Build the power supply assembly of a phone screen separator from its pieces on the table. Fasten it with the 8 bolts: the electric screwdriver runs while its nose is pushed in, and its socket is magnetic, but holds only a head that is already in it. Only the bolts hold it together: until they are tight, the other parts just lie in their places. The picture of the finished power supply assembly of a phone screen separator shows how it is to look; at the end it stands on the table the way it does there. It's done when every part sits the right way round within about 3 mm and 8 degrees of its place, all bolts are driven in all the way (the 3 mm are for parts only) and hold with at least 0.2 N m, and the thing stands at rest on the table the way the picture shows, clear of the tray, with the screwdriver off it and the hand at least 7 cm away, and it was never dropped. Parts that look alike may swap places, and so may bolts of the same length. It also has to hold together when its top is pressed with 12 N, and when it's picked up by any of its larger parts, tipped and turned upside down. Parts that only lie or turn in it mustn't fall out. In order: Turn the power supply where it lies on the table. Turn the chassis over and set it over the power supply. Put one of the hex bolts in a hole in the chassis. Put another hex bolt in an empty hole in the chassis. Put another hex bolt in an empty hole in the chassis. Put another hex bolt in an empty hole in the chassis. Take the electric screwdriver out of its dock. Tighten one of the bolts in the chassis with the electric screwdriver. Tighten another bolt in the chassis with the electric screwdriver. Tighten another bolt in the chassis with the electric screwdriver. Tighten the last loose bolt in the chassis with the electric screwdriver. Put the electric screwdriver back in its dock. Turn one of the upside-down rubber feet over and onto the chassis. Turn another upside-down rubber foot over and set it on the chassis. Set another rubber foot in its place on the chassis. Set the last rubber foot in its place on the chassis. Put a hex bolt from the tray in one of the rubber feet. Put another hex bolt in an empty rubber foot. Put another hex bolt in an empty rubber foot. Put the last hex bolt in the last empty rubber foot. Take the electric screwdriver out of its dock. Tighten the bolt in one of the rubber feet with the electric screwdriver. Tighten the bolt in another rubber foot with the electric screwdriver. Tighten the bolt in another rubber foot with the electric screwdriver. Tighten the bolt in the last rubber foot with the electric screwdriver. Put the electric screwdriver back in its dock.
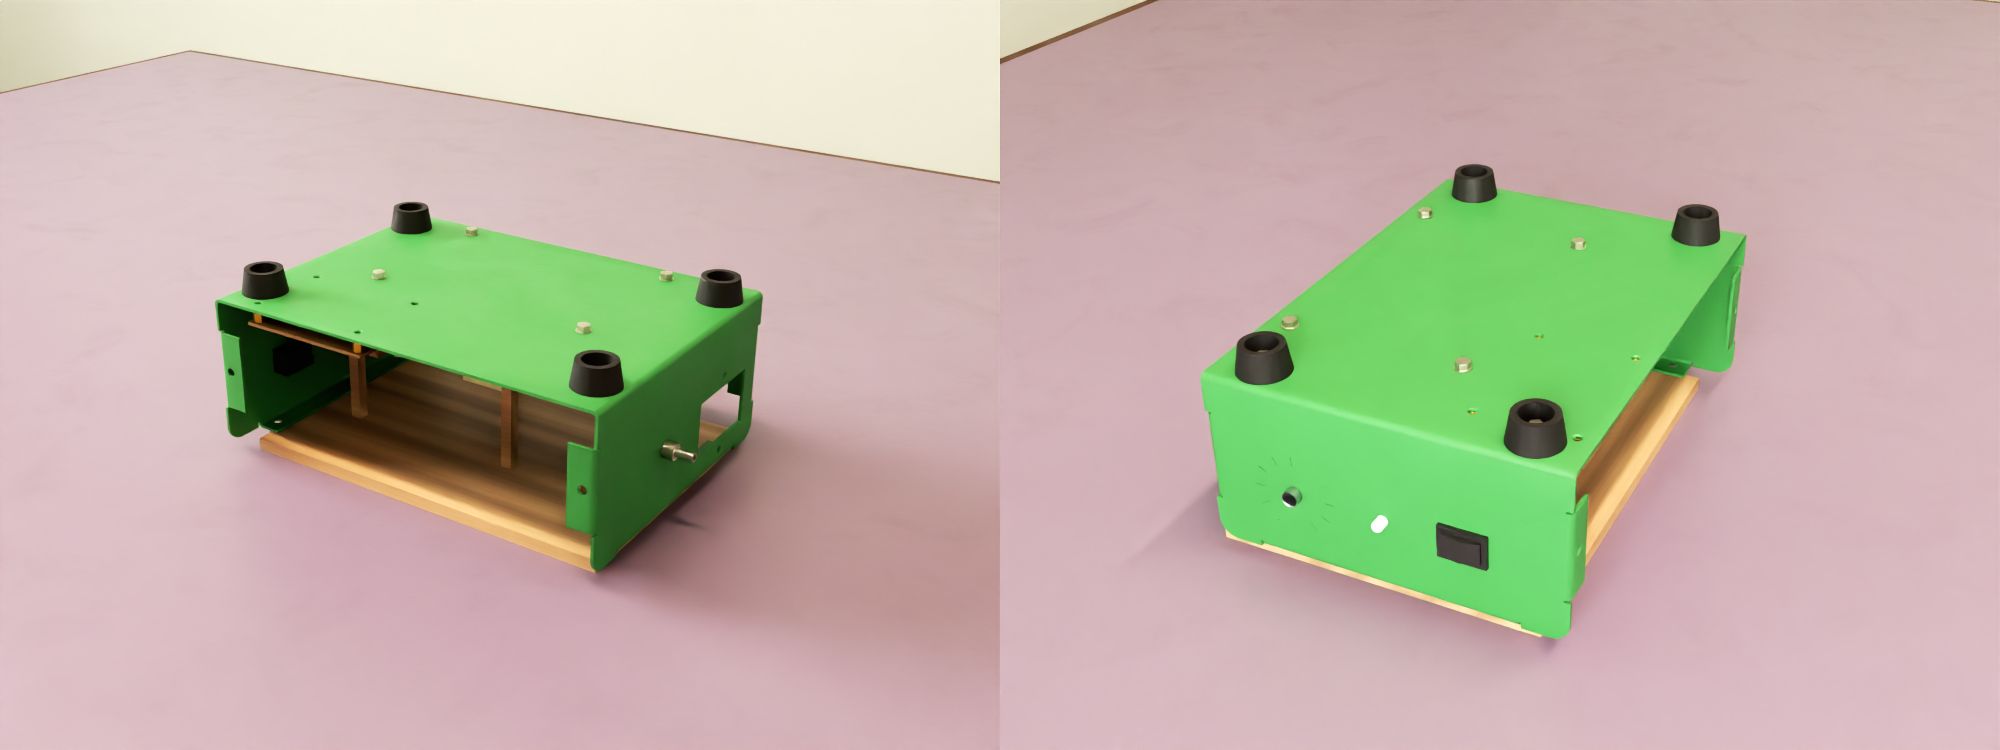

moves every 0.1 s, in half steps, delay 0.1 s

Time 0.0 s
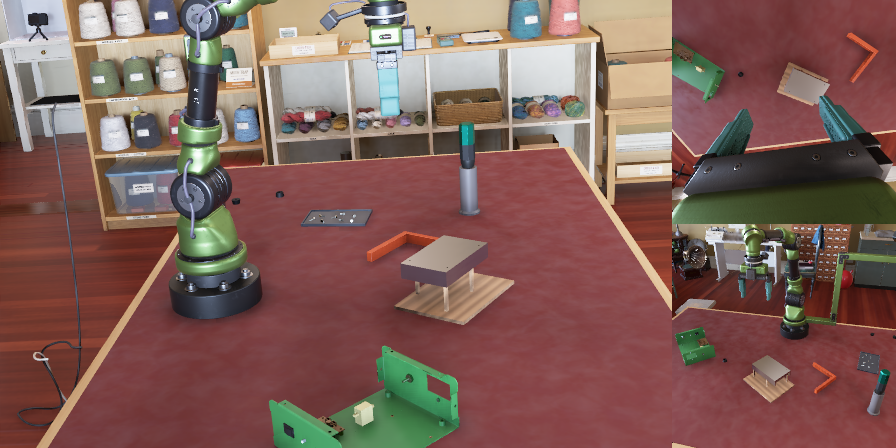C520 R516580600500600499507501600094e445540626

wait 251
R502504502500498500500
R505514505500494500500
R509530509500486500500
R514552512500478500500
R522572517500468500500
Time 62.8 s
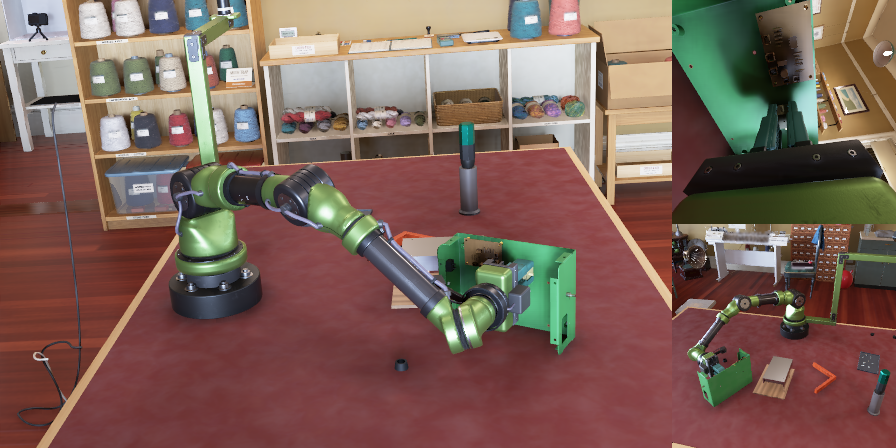C520 R565645578556500583500400500014e480604572

hold
hold
hold
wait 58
R498500498
R497500493
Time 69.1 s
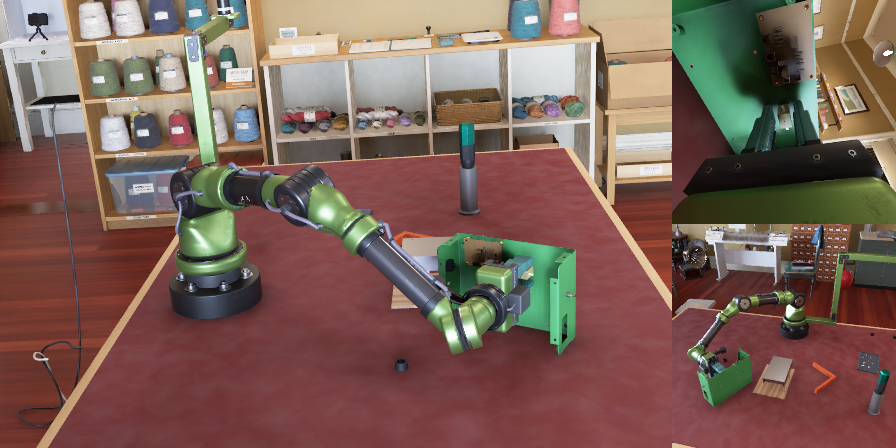C520 R565645578556500583500400500028e480604572

R492498487
R487496478
R482490471500500502500
R478484470497500504500
R481476479489500508500
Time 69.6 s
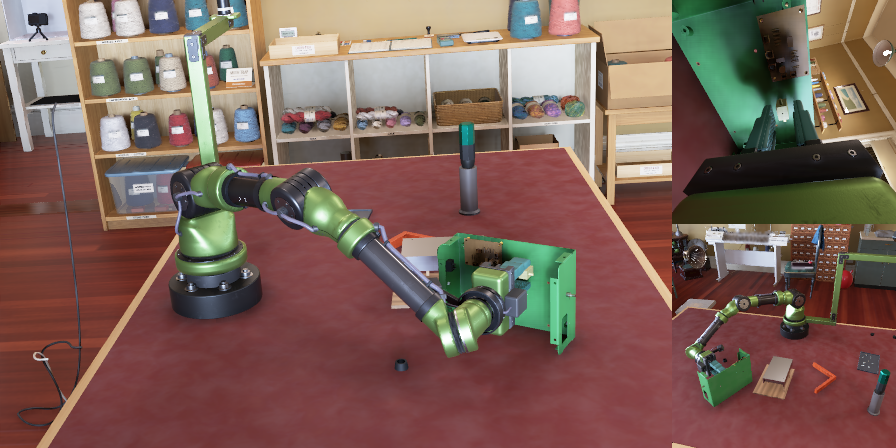C520 R562644574556501583501400500028e479605570

R489472492478500515500e500438516
R497474506468500521500
R504478515462500527500
R505484517457500530500
R505486519455498532500
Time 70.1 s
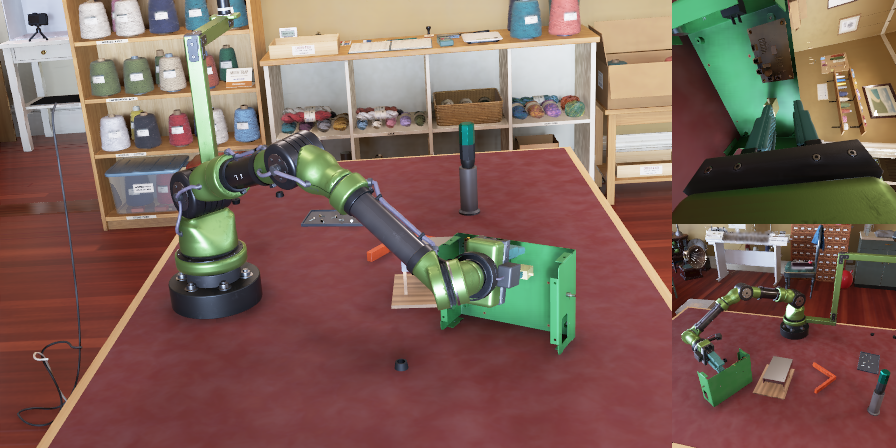C520 R560638573554527579516404522028e478588576

R503486519453498531500
R502486516453500531500
R502486514455500532500
R502484512455500532500
R502480512453500531500
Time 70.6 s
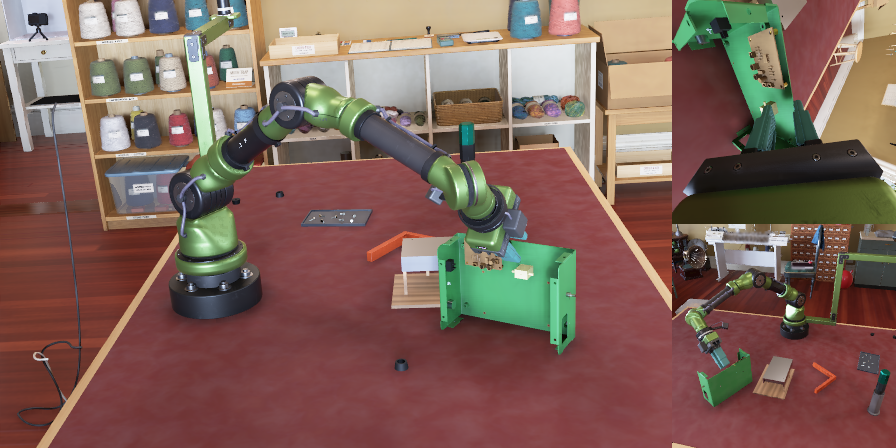C520 R560634577540571558540429558028e481571592

R502478514455500532500
R502478514455500532500
R500478512455500532500
R498480510457498530500
R499490508464498525500
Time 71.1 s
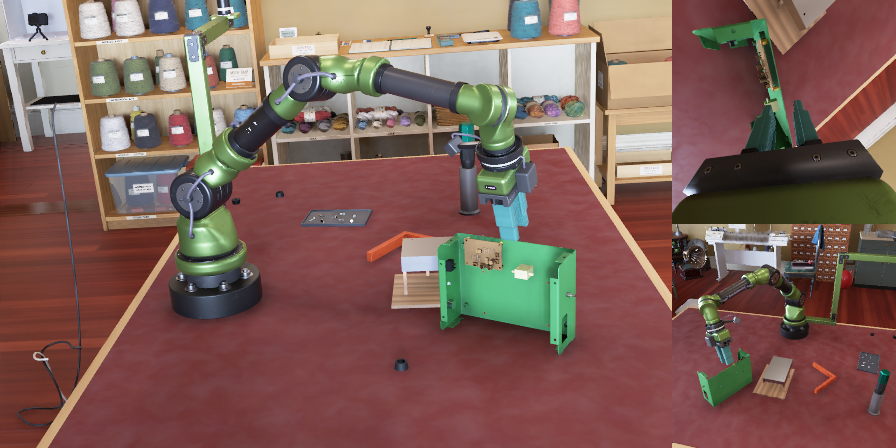C520 R561629580518595526554469578028e486567609

R499504506473500518500
R499516504482500511500
R500520502491500507500
R500518502
R500512500
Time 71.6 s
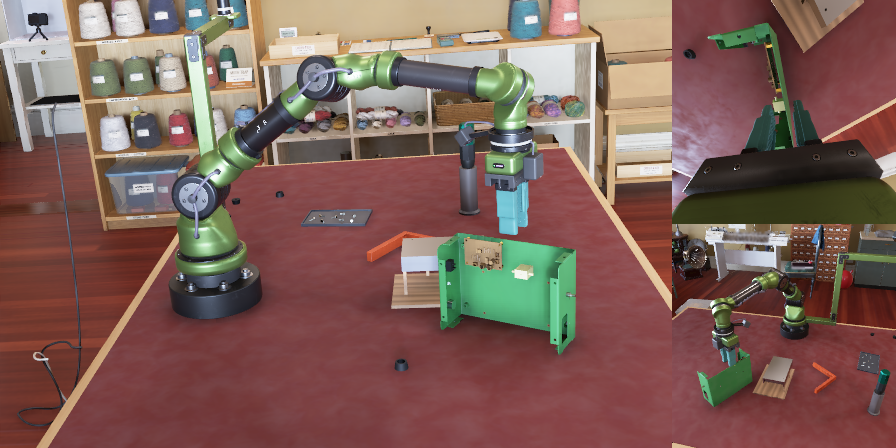C520 R561628582501600500556500583028e491569616

hold
hold
hold
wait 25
R500504500
R500512500500500500503
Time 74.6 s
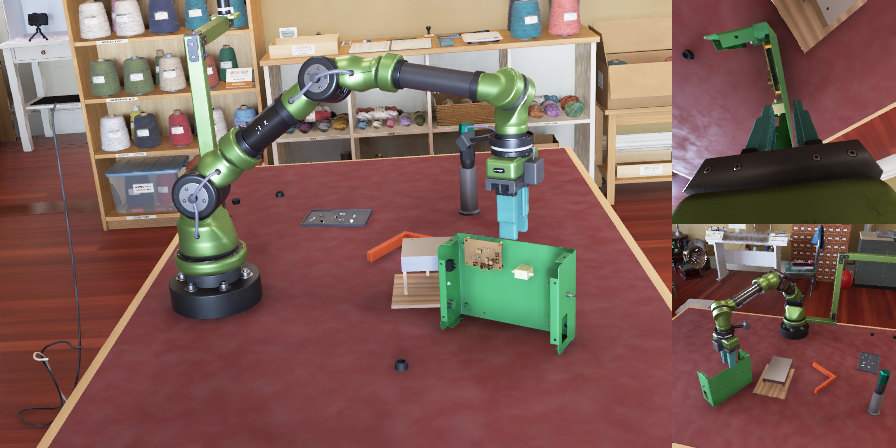C520 R561631582500600499556500583028e491569617

R500524500
R502532500
R502534500500500500495
R500534500
R500528500
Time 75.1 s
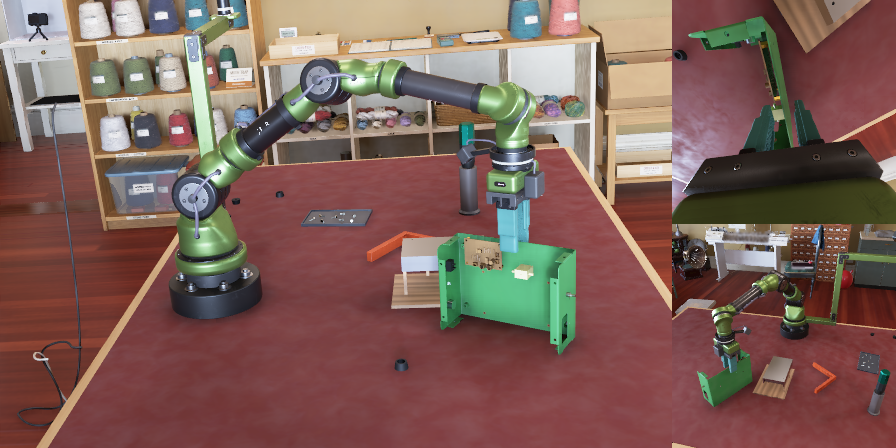C520 R561636582500600499556500583031e492570617

R500522500
R502514500
R500510500
hold
hold
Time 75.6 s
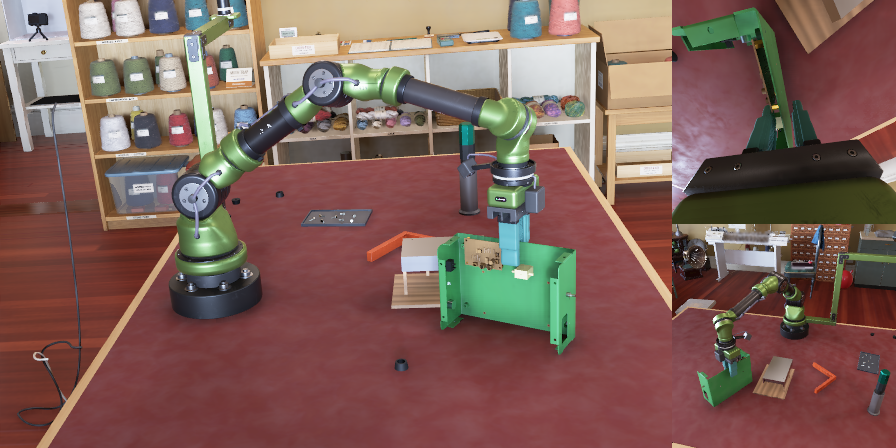C520 R561642582500600499556500583026e493571617

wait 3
R500500498500500500474
hold
R500500500
hold
hold
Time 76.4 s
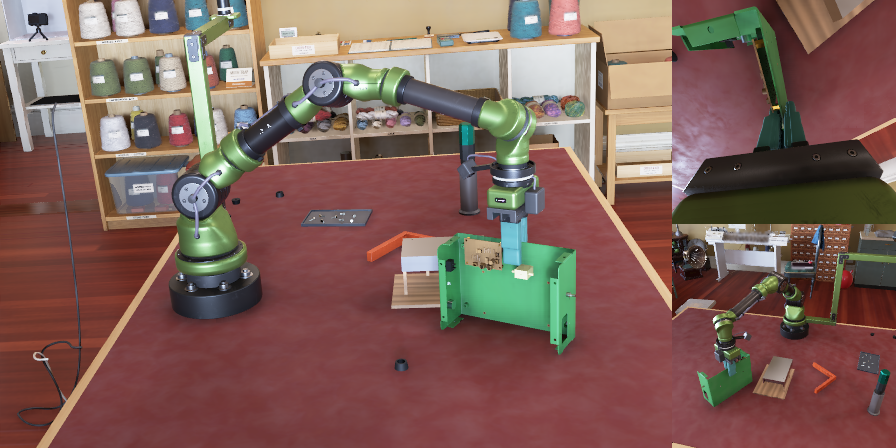C520 R561642582501600500556500583005e493571617

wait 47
R500496500
R498488500
R498474502502500500500
R495456503504500499500
R493434509514496498500
R487420516525492496500
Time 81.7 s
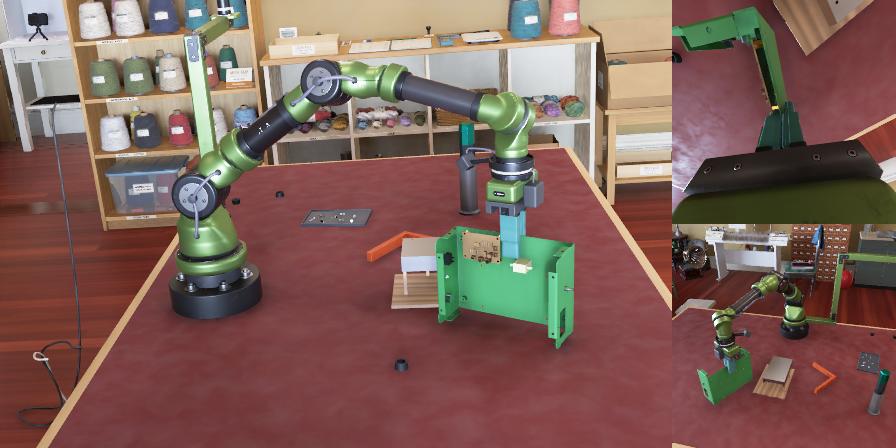C520 R560638582501600502556498583006e492570616

R480418525540488492500
R476420535550484489500
R474428539554484488500
R472438540555484486500
R470452540557486484500
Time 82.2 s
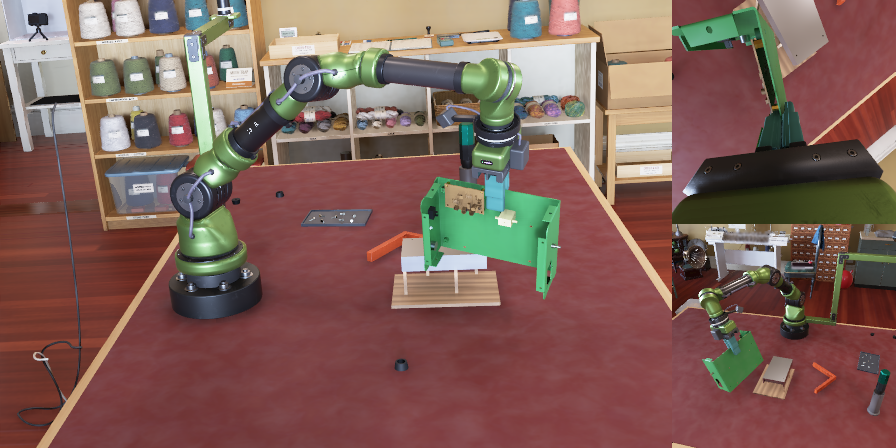C520 R555620588504594533547469583006e485566607

R468464538557486482500
R468476536557486482500
R469484534558488480500
R469498534560490481500
R467508531558492478500e489514466
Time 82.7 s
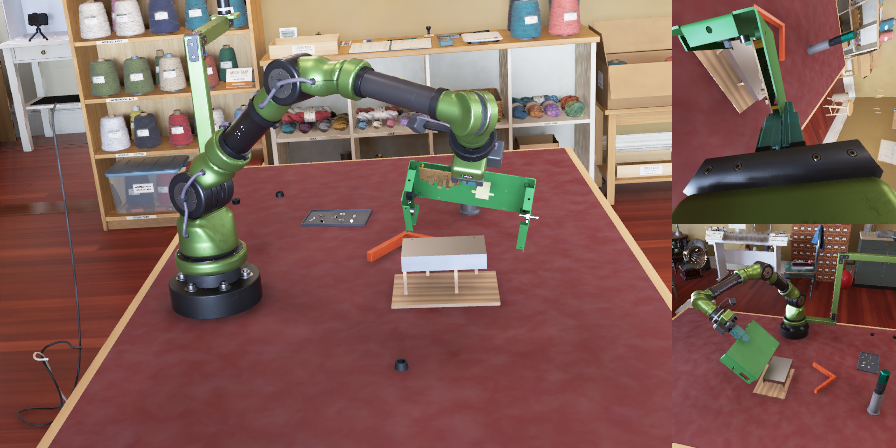C520 R546611598509561579526422557006e478564597

R467522531558494478500
R467534531558494478500
R467546527554496480500
R473550520547498481500
R480548513536498487500
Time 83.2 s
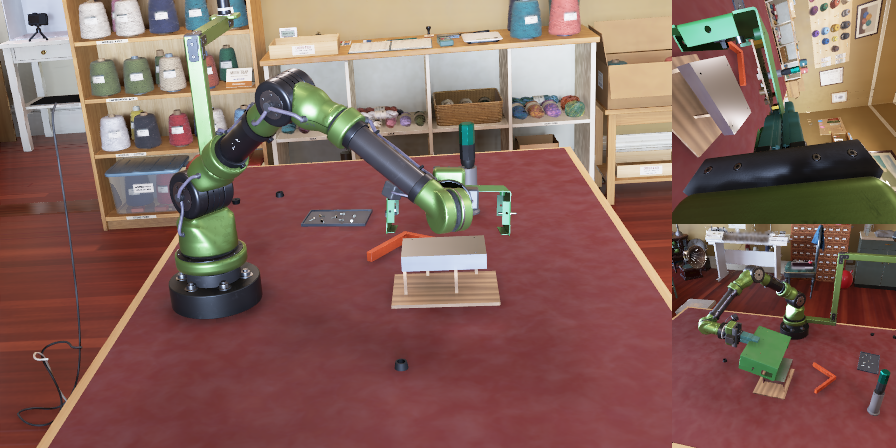C520 R538617606511517598508402516006e476571587

R489542508523498493500
R495528505511500496500
R500514502504500499500
R502504500
R500500500504500501500
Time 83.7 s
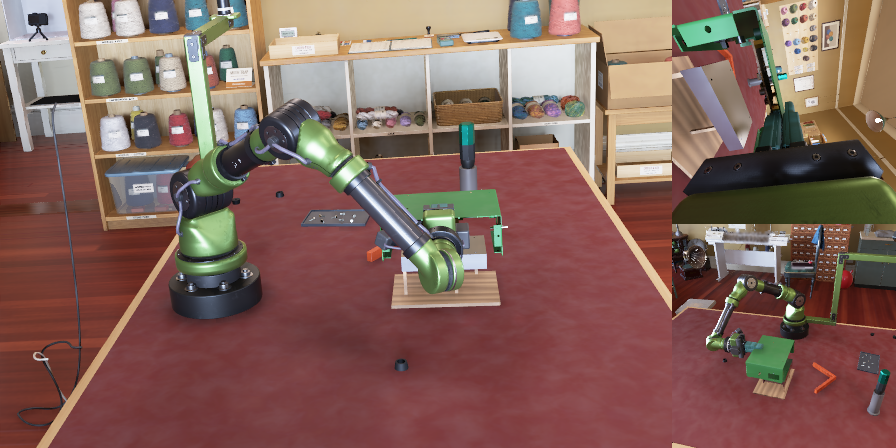C520 R534628608511494599498400494006e477580580

hold
R500498500504500501500
hold
hold
R500496502
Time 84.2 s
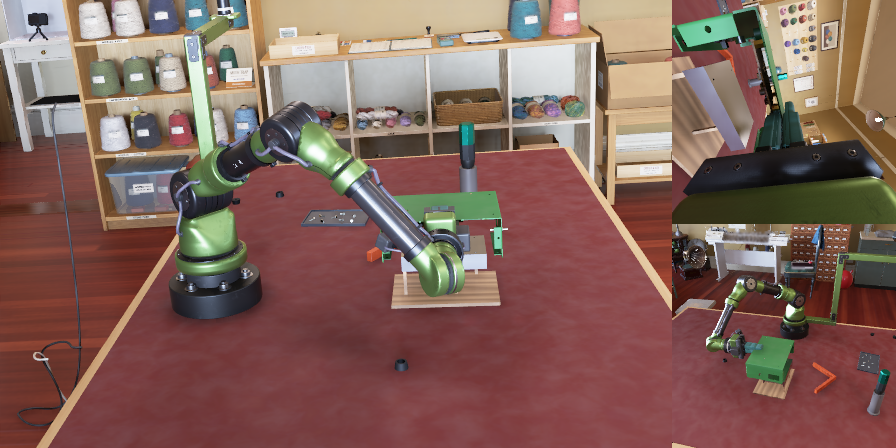C520 R534629608511494599499400494006e477581579

hold
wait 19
R500498500504500501500
R502502498
R502508498
R502520500
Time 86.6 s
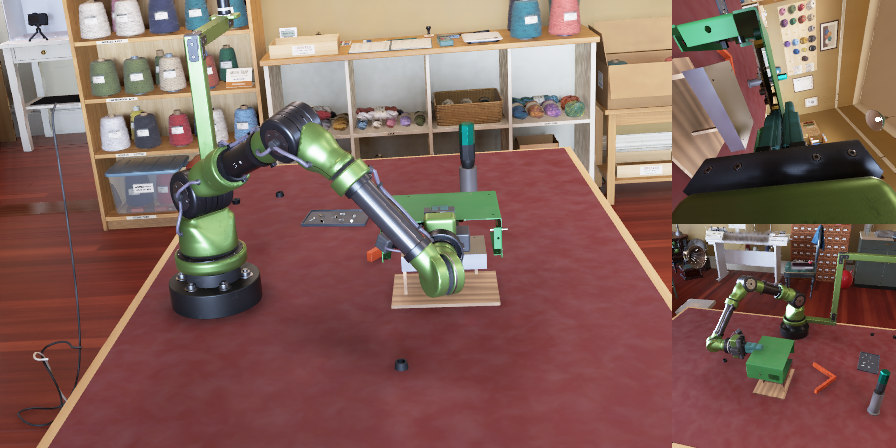C520 R535629608511493599499400493006e477581579

R502534500504500501500
R500544500
R500546502
R500544502
R500540500
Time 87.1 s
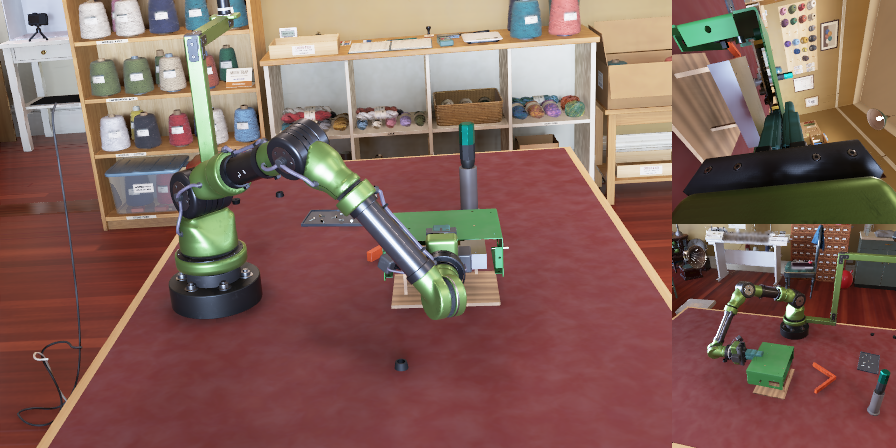C520 R535638608511492599499400492006e480588577

R500534500
R502526502
R502518502e510512503
R500512502
R500506502
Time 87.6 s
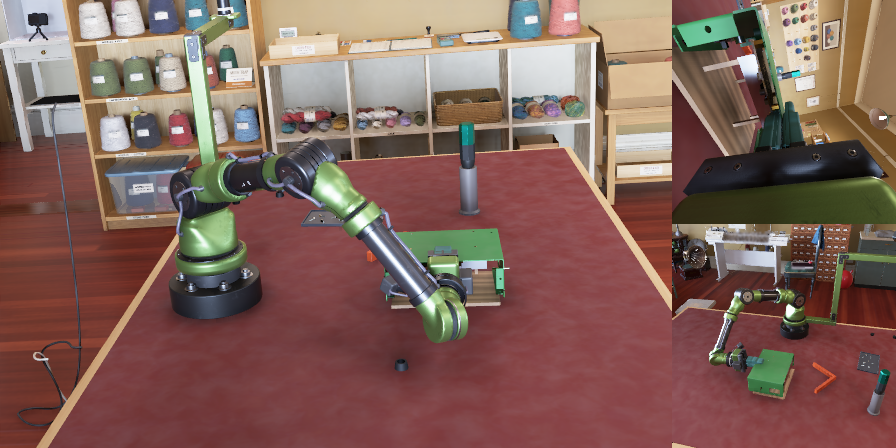C520 R535647609511493599499400493006e482595576

hold
R502498500
hold
R500498500
hold
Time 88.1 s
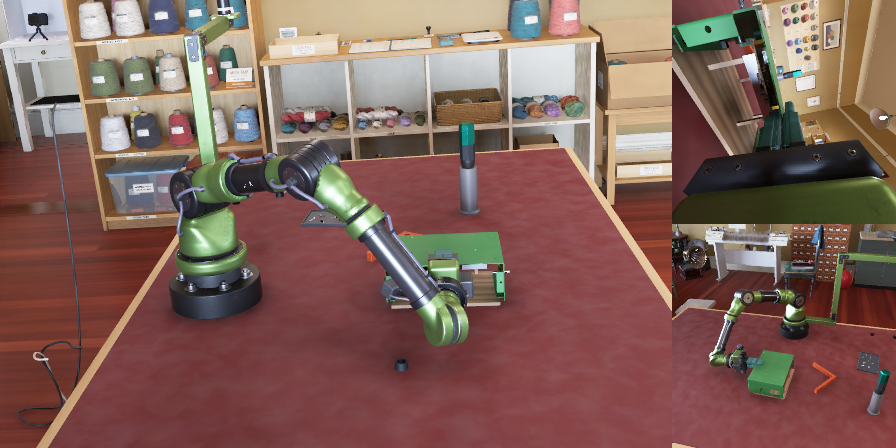C520 R535649609511493599499400493006e483596576

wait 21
R500498500
R500500500
R500502500
R500502502
hold
hold
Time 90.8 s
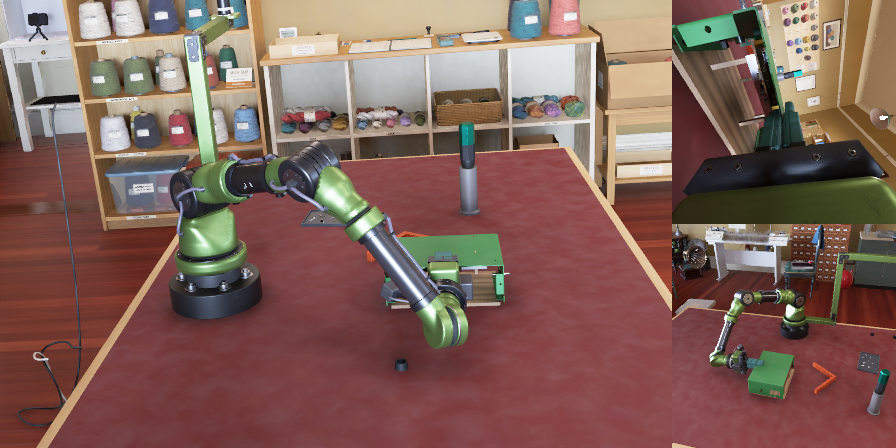C520 R535650609511492599499400492006e483596576

R500498500
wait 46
R500496500502502500500
hold
hold
hold
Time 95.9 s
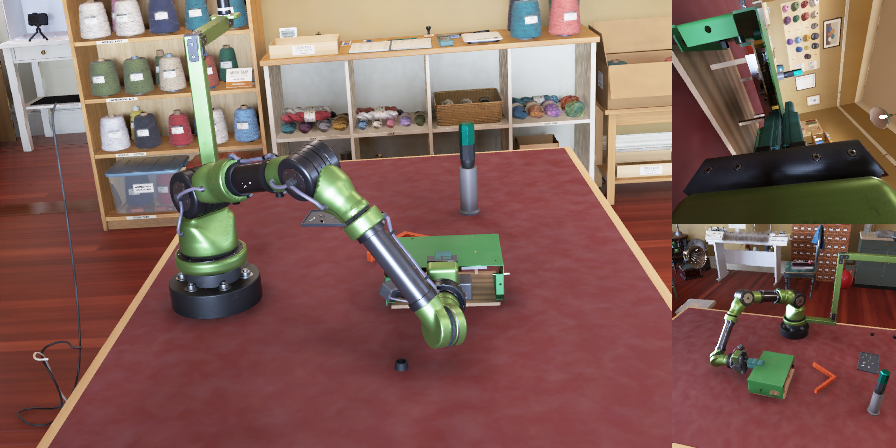C520 R535650609512493599499400493006e483596576

R500498502
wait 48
R500500500500500500520
hold
hold
hold
hold
